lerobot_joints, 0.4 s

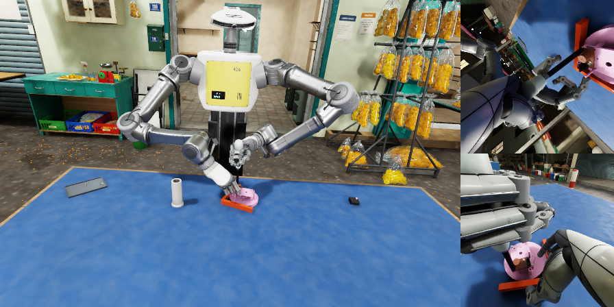R joints 45 35 -63 109 63 -54 40, 514 41 55, -44 27 -86, 70 70 -13, 43, tips 12 11 131, 16 92 132, 6 47 80, -11 43 71. L joints 74 52 -124 125 -53 -63 36, 533 66 180, 99 -9 -10, 10 98 18, 0, tips 19 -51 132, 17 -65 134, 7 -40 78, -10 -36 72. Torso joints 724. Base. Camera 1391 39 628, -90 -1 -43, -3 100 5
{"right_j1.pos": 45.1, "right_j2.pos": 34.9, "right_j3.pos": -63.0, "right_j4.pos": 109.3, "right_j5.pos": 62.6, "right_j6.pos": -54.1, "right_j7.pos": 39.8, "right_grip.pos": 41, "right_thumb_x.pos": 12.3, "right_thumb_y.pos": 10.5, "right_thumb_z.pos": 130.7, "right_index_x.pos": 16.1, "right_index_y.pos": 91.5, "right_index_z.pos": 132.3, "right_middle_x.pos": 6.2, "right_middle_y.pos": 47.1, "right_middle_z.pos": 79.8, "right_ring_x.pos": -10.8, "right_ring_y.pos": 43.4, "right_ring_z.pos": 71.1, "left_j1.pos": 74.4, "left_j2.pos": 52.0, "left_j3.pos": -124.3, "left_j4.pos": 124.8, "left_j5.pos": -53.2, "left_j6.pos": -63.3, "left_j7.pos": 36.5, "left_grip.pos": 0, "left_thumb_x.pos": 18.8, "left_thumb_y.pos": -51.2, "left_thumb_z.pos": 132.5, "left_index_x.pos": 17.2, "left_index_y.pos": -65.0, "left_index_z.pos": 133.9, "left_middle_x.pos": 6.7, "left_middle_y.pos": -40.5, "left_middle_z.pos": 77.8, "left_ring_x.pos": -9.9, "left_ring_y.pos": -35.8, "left_ring_z.pos": 71.6, "t1.pos": 723.6, "forward.pos": 0.0, "left.pos": 0.0, "turn_left.pos": 0.0}

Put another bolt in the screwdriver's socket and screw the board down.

{"right_j1.pos": 45.2, "right_j2.pos": 34.9, "right_j3.pos": -63.0, "right_j4.pos": 109.2, "right_j5.pos": 62.7, "right_j6.pos": -54.1, "right_j7.pos": 39.8, "right_grip.pos": 41, "right_thumb_x.pos": 11.9, "right_thumb_y.pos": 9.9, "right_thumb_z.pos": 130.3, "right_index_x.pos": 16.2, "right_index_y.pos": 91.3, "right_index_z.pos": 131.6, "right_middle_x.pos": 6.2, "right_middle_y.pos": 47.1, "right_middle_z.pos": 79.9, "right_ring_x.pos": -10.9, "right_ring_y.pos": 43.3, "right_ring_z.pos": 71.2, "left_j1.pos": 73.4, "left_j2.pos": 51.5, "left_j3.pos": -124.5, "left_j4.pos": 123.8, "left_j5.pos": -54.7, "left_j6.pos": -64.3, "left_j7.pos": 36.1, "left_grip.pos": 0, "left_thumb_x.pos": 18.7, "left_thumb_y.pos": -52.7, "left_thumb_z.pos": 132.3, "left_index_x.pos": 17.3, "left_index_y.pos": -63.7, "left_index_z.pos": 133.9, "left_middle_x.pos": 6.7, "left_middle_y.pos": -42.4, "left_middle_z.pos": 74.5, "left_ring_x.pos": -10.6, "left_ring_y.pos": -40.1, "left_ring_z.pos": 66.1, "t1.pos": 723.0, "forward.pos": 0.0, "left.pos": 0.0, "turn_left.pos": 0.0}
